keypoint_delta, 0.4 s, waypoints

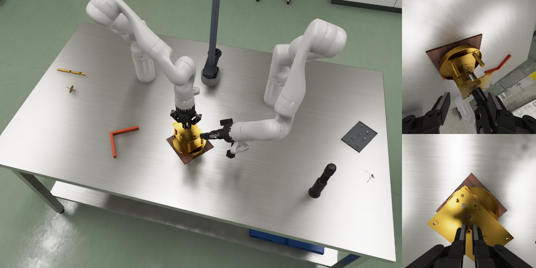R -71 1100 783, 1 100 -1, 98 -1 -20, 9. L 23 1087 724, -68 64 36, -72 -47 -51, 60. Camera 1235, -1 83 56, 100 1 0

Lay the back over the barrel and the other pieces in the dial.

R500518499509500500491500504 L500500500503502502497498498
